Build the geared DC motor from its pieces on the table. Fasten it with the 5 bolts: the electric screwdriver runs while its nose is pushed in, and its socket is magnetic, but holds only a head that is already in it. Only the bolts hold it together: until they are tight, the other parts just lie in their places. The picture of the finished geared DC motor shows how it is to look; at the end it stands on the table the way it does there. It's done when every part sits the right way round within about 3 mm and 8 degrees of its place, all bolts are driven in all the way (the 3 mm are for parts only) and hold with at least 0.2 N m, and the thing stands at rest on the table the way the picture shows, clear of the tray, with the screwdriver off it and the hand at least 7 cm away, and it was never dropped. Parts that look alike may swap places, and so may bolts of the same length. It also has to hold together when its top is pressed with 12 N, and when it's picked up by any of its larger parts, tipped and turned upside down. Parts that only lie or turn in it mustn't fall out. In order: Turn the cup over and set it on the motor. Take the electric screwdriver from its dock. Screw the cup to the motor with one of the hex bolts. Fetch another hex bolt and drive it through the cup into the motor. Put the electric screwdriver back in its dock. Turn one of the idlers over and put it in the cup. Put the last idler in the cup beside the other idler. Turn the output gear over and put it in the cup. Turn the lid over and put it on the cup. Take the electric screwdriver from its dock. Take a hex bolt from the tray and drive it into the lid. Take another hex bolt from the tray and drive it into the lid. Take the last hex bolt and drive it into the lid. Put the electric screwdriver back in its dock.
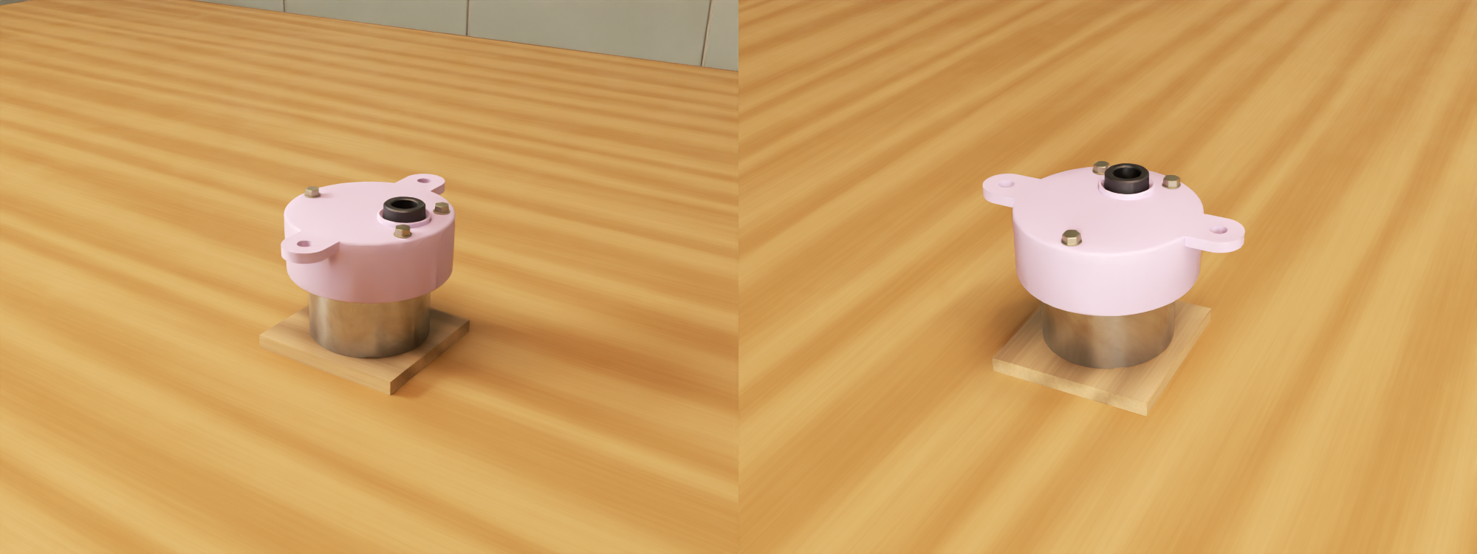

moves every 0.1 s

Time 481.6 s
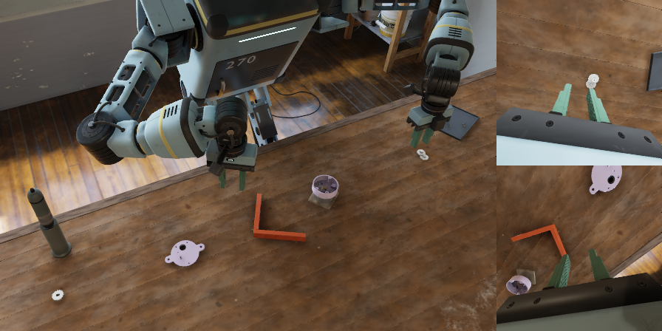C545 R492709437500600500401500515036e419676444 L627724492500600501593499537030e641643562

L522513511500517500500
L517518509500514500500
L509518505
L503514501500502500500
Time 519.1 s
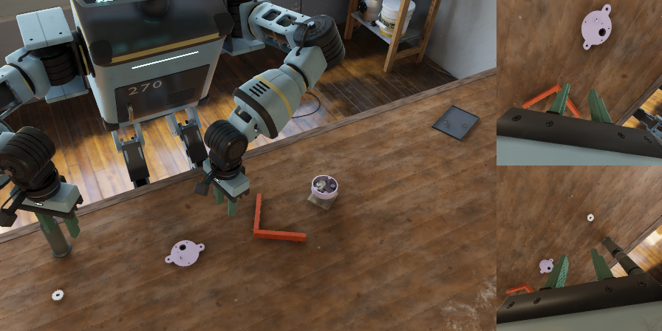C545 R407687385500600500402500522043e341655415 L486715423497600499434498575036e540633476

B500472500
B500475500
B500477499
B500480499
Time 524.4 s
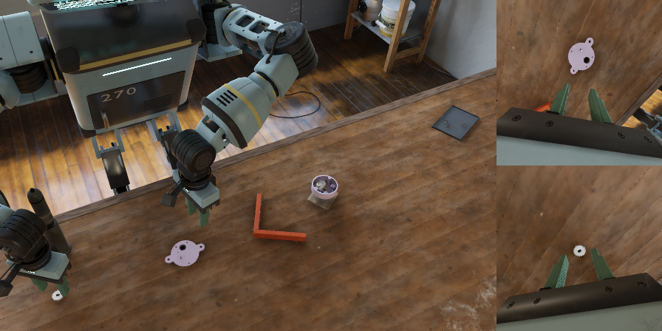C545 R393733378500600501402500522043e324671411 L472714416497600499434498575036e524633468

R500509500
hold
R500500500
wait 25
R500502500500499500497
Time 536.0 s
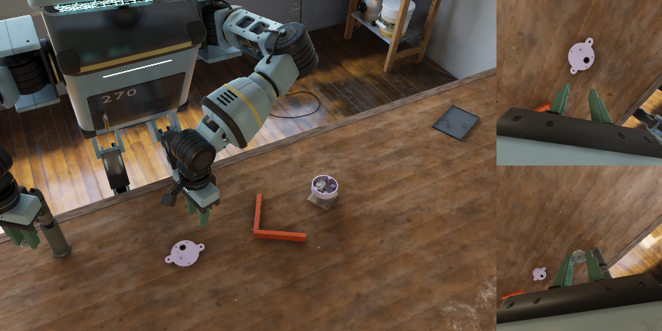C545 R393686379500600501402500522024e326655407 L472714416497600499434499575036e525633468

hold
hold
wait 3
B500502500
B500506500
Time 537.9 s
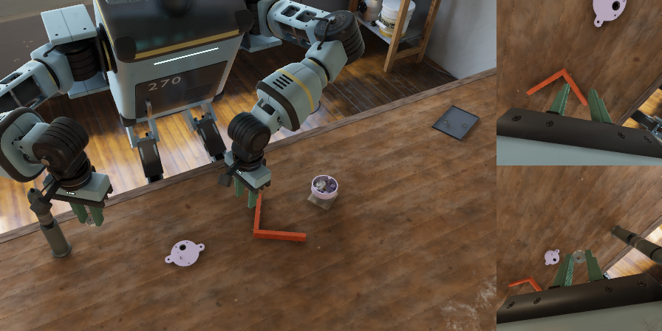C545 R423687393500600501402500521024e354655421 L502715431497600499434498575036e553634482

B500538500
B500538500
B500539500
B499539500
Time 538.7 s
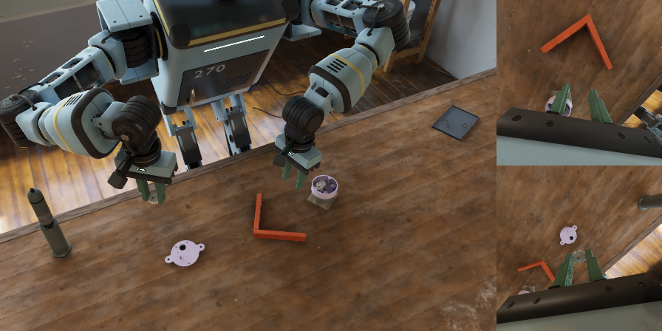C545 R453687408500600501402500521024e383655436 L531715446497600499434498575036e582634497

B499532500
B499530500
B500527501
B500525501
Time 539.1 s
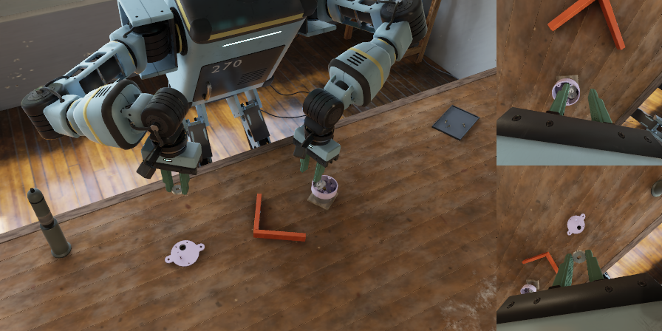C545 R464686414500600501402500521024e395655442 L543714452497600499434498575036e594634503

B500522500
B500519500
B500515500
B500512500
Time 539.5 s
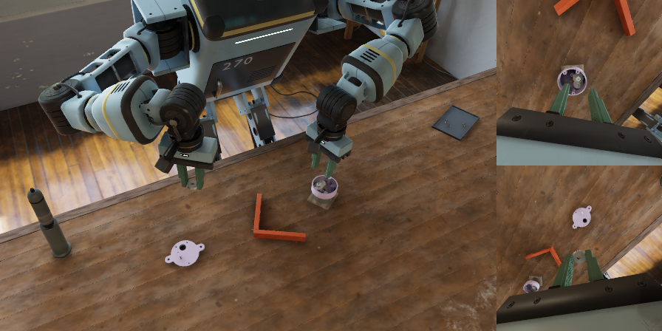C545 R471686418500600501402500521024e403655446 L550714455497600499434498575036e602634507

B500508500
B500505500
hold
hold
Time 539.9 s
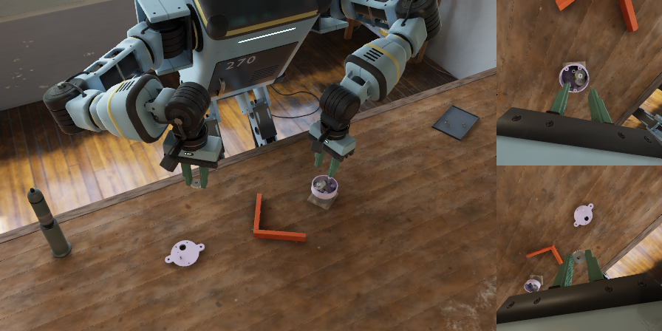C545 R473686418500600501402500521024e405655447 L551714456497600499434498575036e604634508

hold
hold
hold
hold
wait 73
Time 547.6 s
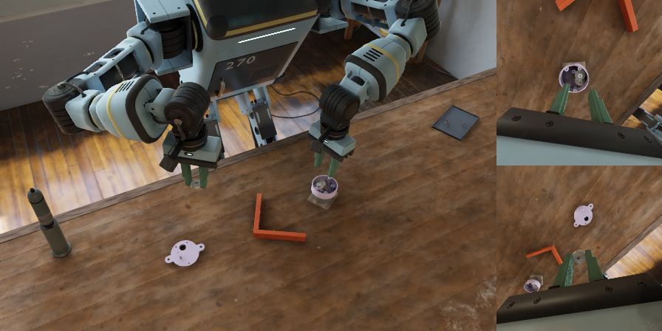C545 R473687418500600501402500521024e405655447 L551714456497600499434498575036e604634508

R505501502501500497500 L501499500499499503500
R512502505503499493500 L502498500497499508505
R521504509504498490500 L503496500495498513500
R527505511505498487500 L504495501494497516500
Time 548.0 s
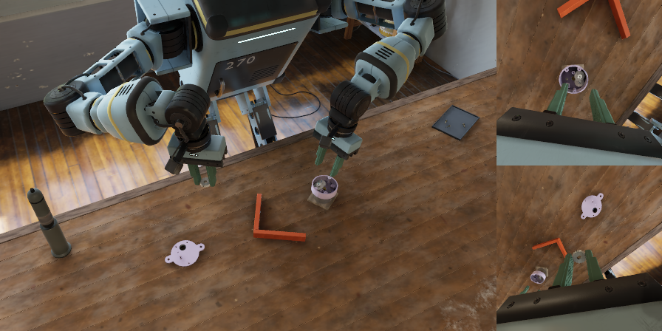C545 R479688421511599506402510520024e405657447 L552713456483598494433493574041e610635512

R530505513506498484500 L504494501493497517500
R531506514507497483500 L504494501493497517500
R530506513507497483500 L503493500493497517500
R530505512507498484500 L504494500493497517500
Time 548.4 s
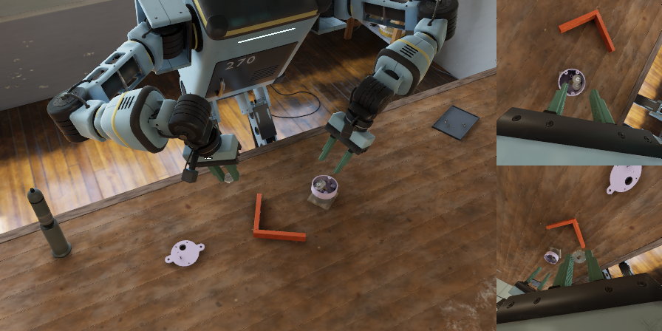C545 R492690427535592517407532518024e406661447 L554710456460590482432484572041e623642523

R531505512506498484500e500510501 L505494500493497517500
R531505513506498483500 L505493500494497518500
R530504513506498483500 L504492501494498518500
R529504512506498483500 L505492501494498518500
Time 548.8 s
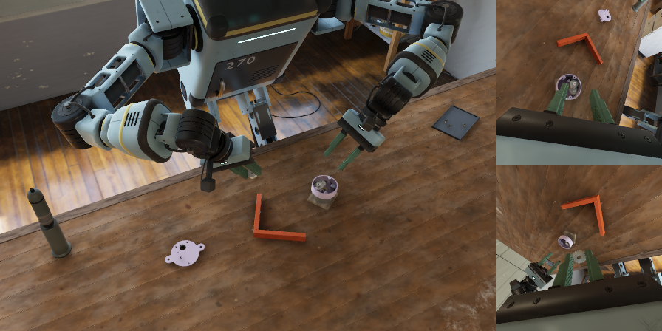C545 R506692433555579526417552519024e406667447 L556707456439574472435474571041e631652534

R529504512506498484500 L505492501494498518500
R529504513505498484500 L506492500494498518504
R530503513505498483500 L506491500494498518500
R529503513506499483500e507518502 L506492501494498518500
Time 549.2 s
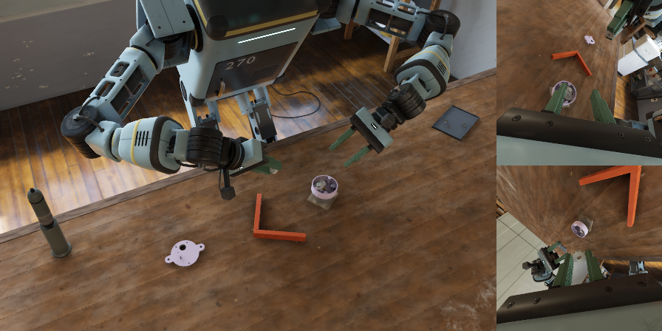C545 R519694438572561534431569522024e409675448 L558703457423552464441464572045e636664544

R529503512506499483500 L506492502494498518497
R528503512505499483500 L506491502495498518500
R529503512505499483500 L507491501495499518500
R528502512505499483500 L507491501494499518500
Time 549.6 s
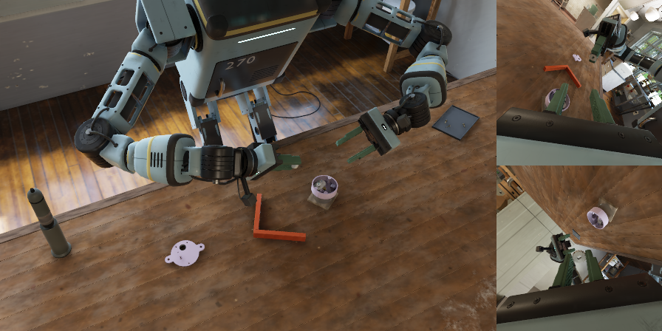C545 R531695444584538540450582528024e414685449 L561699457413527458451455575042e636676552

R528502511505499484500e517527506 L505491501494499518500e495525512
R527502511505499483500 L503490500495499518500
R527503512505499483500 L495492496496499515500
R527503512506499483500 L485496492497499510500
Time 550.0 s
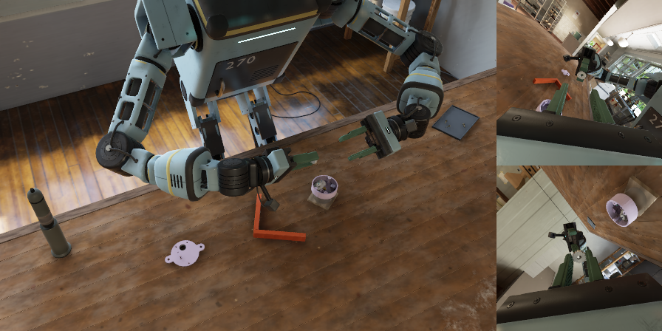C545 R543696449589512544471590534024e422698453 L561696456410503456460450577042e633686555

R523502510505499486500 L479497490498500505500
R518502508503500489500e518520511 L481499491
R511501505502500493500 L488499494
R504500502501500497500 L495500498
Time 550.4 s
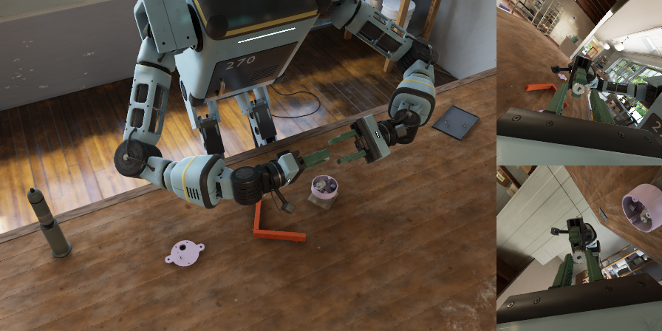C545 R550696452589497545484591538024e431708458 L554695453410500456462450578042e630690550

hold
R500500500
hold
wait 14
L500500500500500501497
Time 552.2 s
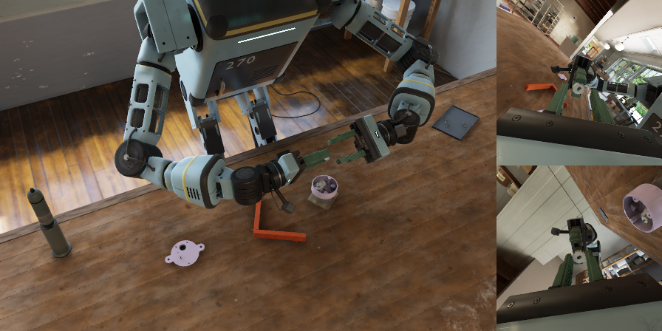C545 R550696452590497544484591538024e431708458 L554695453410500456462450578040e630690550

L496500498500500500507
L491500496501500500494
L489499495
L491500496
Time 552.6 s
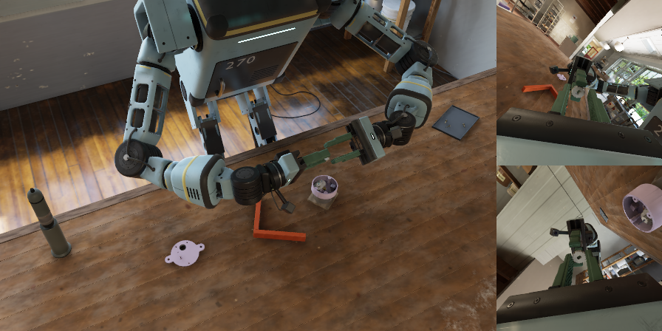C545 R550696452590497544484591538024e431708459 L551695452410500456462449577033e629690548

L495500497
L498500499
hold
hold
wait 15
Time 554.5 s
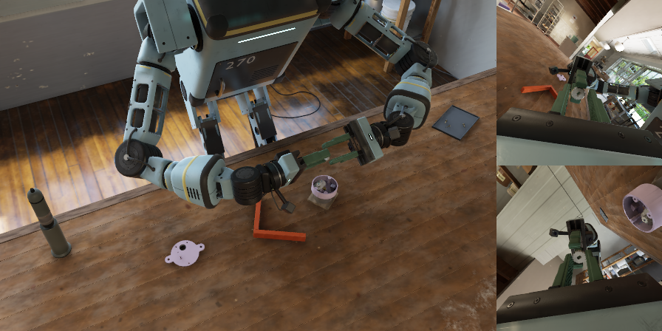C545 R550696452590497544484591538024e431708458 L550695451410500456462449577033e628691547

L500500500500500500467
hold
hold
hold
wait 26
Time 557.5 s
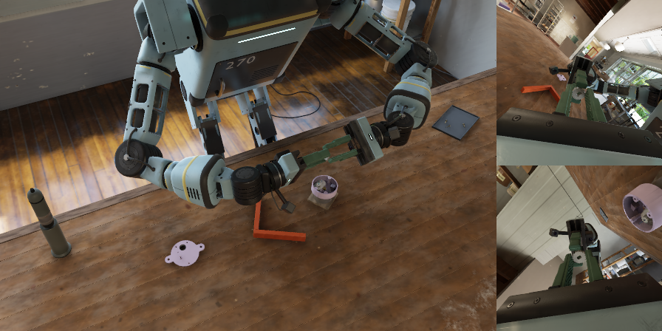C545 R550696452589497545484591538024e431708459 L550695451410500456462449577024e628691547

R500500500500500500514
R500500500500500500512
hold
hold
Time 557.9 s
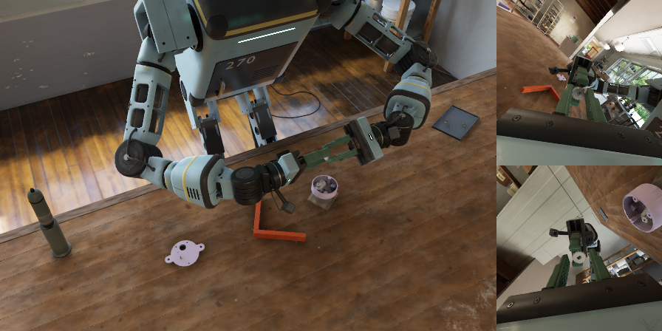C545 R550696452590497545484591538038e431708458 L550695451410500456462449577024e628691547

R497500498
R490500495
R480501490
R469502486500500501500e477494502
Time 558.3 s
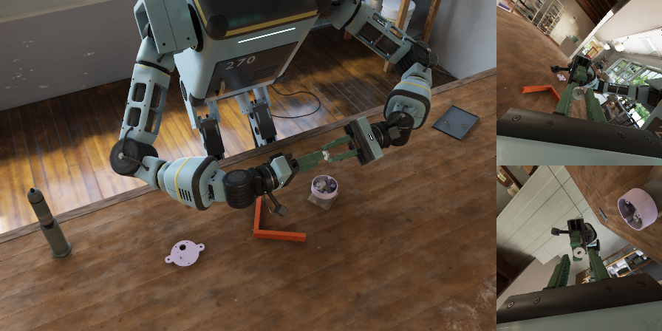C545 R544697449590497544484591538036e428708459 L550695451410500456462449577024e628691547

R465503484498500504500 L500501499501500497500
R467504487495500509500 L499504499503500493500
R473505492494499513500 L498507499505500490500
R480506496493499515500 L498509499507501487500
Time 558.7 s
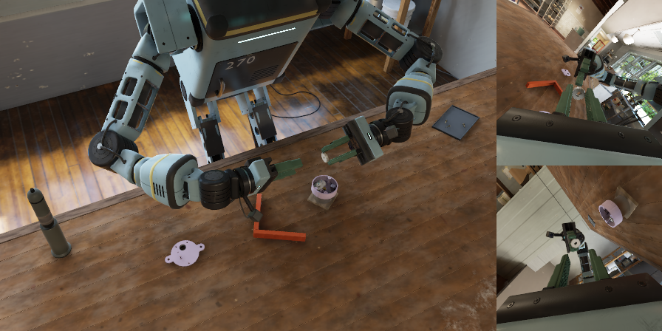C545 R530699444589514544470590531036e416701458 L549697451411512456456450575024e630686545

R484506498492500516500e483471488 L498510498508500484500
R484506498492500517500 L499510498508500483500
R484506498492500517500 L499509498508500483500
R485506498492500516500 L499509498509500484500e499457482
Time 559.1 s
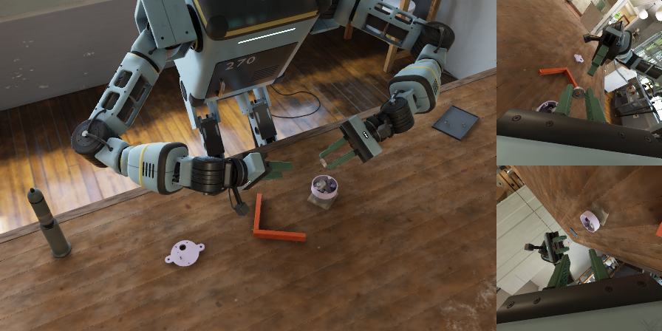C545 R524701443582541541449583521036e410689453 L548701450417539460445453569024e632670539

R484506498492500516500 L499510498509500484500
R484505498492500517500 L500510498508500484500
R483506498492499517500 L500510499508500483500
R483505497492499516500 L500508499508500483500
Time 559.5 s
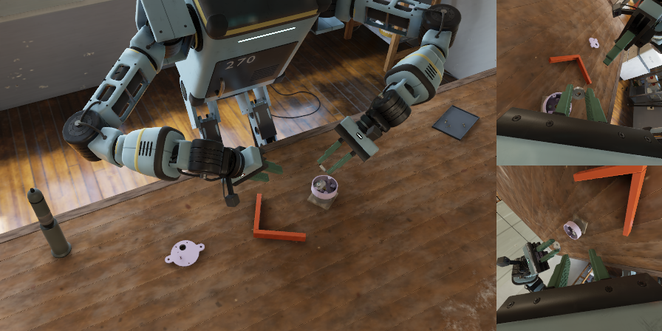C545 R516704442569564535429570511036e408681451 L548706449429562466434459563024e630653531

R483505497492500516500 L500508499508500484500
R483505497492500517500 L500509500508500484500
R483505497492500517500 L501509500508500484500
R483505497492500517500 L501508499508499483500e475469480
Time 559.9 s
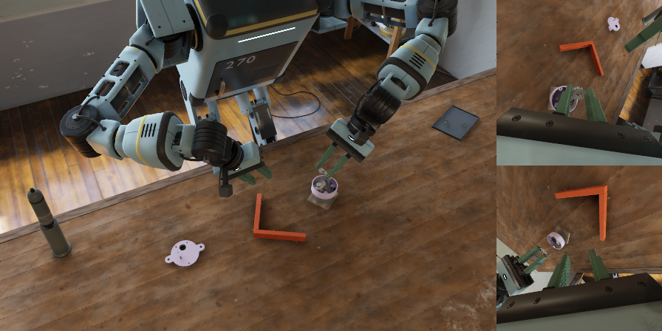C545 R509706440550583525414551503036e408675448 L549710449447581475425469558024e622640522

R482504497492500516500 L501507499508499483500
R482503497492500516500 L501507499508500484500
R482504497492500517500 L501507499508500484500
R483504497492500517500e508489493 L501507500508500484500
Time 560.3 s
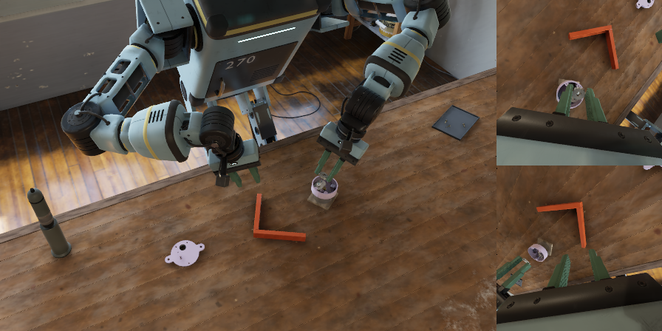C545 R501708439528595514404529498036e411671446 L549713448468594485418481555024e610630514

R482503496492500516500 L501506500507500484500e467484483
R481502496492500516500 L501506500507500483500
R482502497493500515500 L501508499507500484500
R486501498494500513500 L501513499507500485500
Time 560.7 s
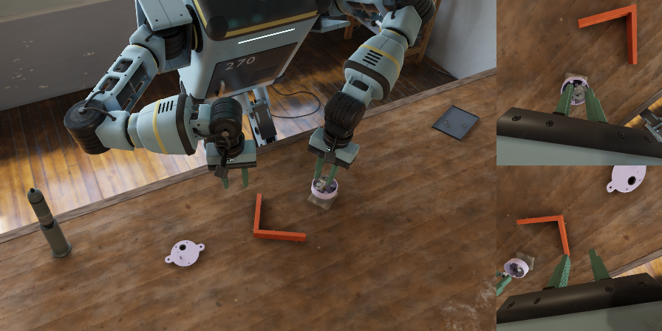C545 R493709437506600503400506497036e414667444 L550716448492600496415495553024e596625506

R491501498496500509500 L501517500506500488500
R496500499498500505500 L500517500503500493500
L500514500
hold
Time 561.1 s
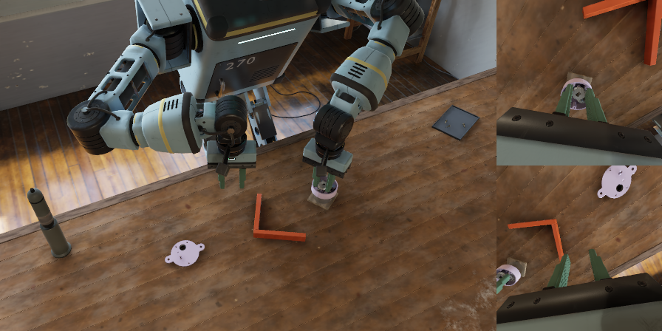C545 R492709437499600500400499496036e416667443 L550723448501600501415500553024e589628502

hold
L500500500
hold
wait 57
L500501500501500500500
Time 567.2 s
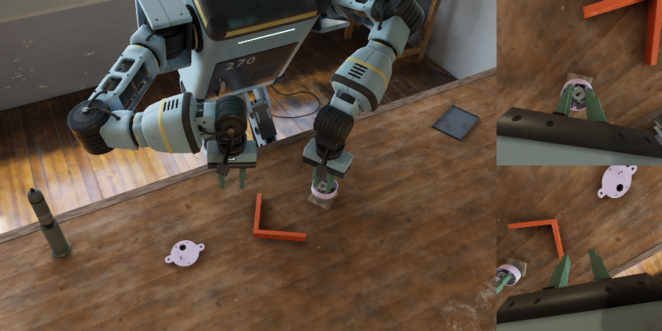C545 R492709437500600500400500496036e416667443 L550723448500600501415500553024e589628502

L500502501503499499500
L500503501505499497500
L500504500506499496500
L500503500505500497500
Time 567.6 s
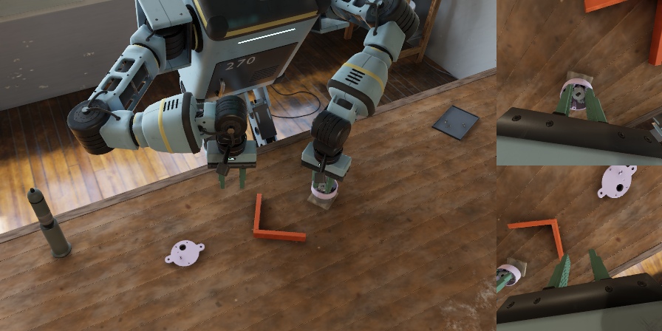C545 R492709437500600500400500496036e416667443 L550724448504600508415499552024e586631500

L500503500
Le502505499
L500501500
Le504505500
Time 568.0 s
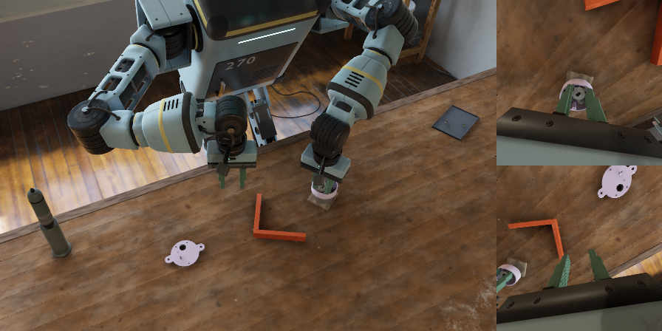C545 R492709437500600500400500496036e416667443 L550725449505599509415499552024e586633499

L499500499
hold
L499500499
L500501499499500500500
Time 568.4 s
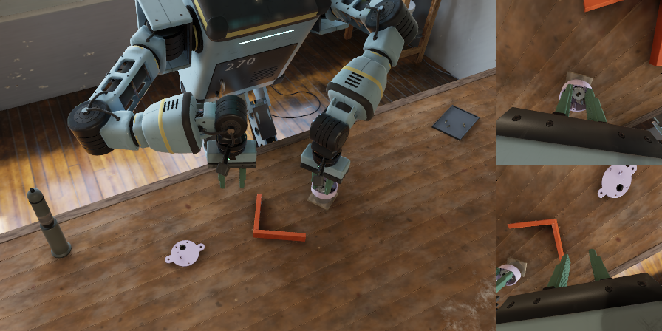C545 R492709437500600500400500496036e416667443 L550725448505599509415499552024e586634499

L500501499497500502500
L500501500495500503500
L500501500495500503500
L500501500496500503500
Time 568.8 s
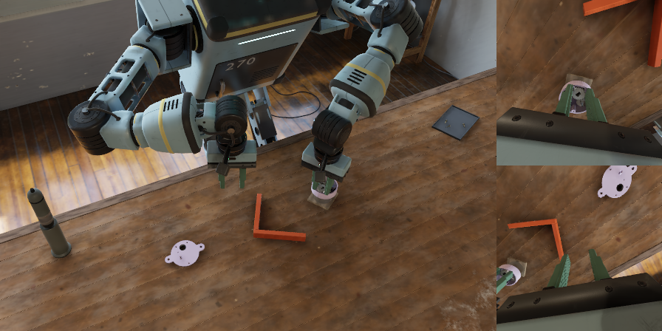C545 R492709437500600500400500496036e416667443 L550725448501600502415500552024e589632500

hold
L500501500
hold
hold
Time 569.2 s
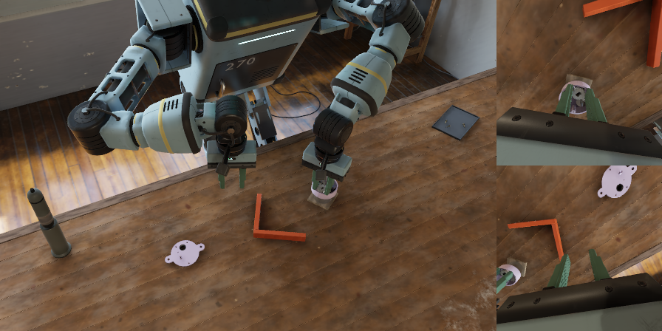C545 R492709437500600500400500496036e416667443 L550725448500600501415499552024e590632501

hold
hold
hold
hold
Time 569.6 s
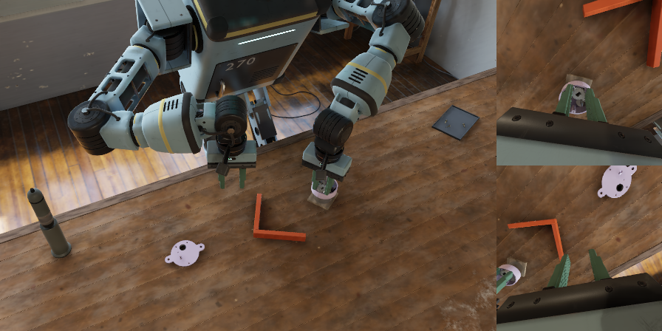C545 R492709437500600500400500496036e416667443 L550725448500600501415499552024e590632501

hold
hold
hold
hold
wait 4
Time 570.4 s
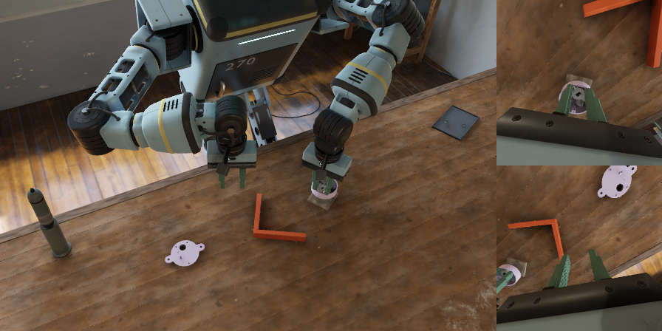C545 R492709437500600500400500496036e416667443 L550725448500600501415499552024e590632501

hold
hold
hold
hold
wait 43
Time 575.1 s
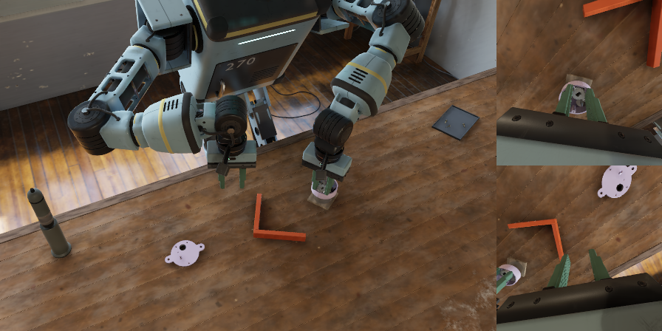C545 R492709437500600500400500496036e416667443 L550725448500600501415499552024e590632501

L501499500503500498500
L502497501507500495500
L501498501507500496500
hold
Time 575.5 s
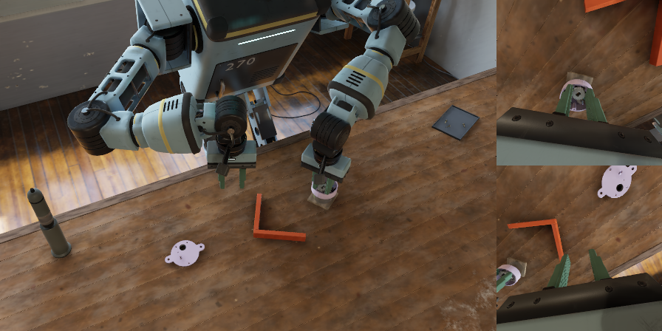C545 R492709437500600500400500497036e416667443 L550725448504600509415499552024e587634499

L500501501
hold
L499500499
hold
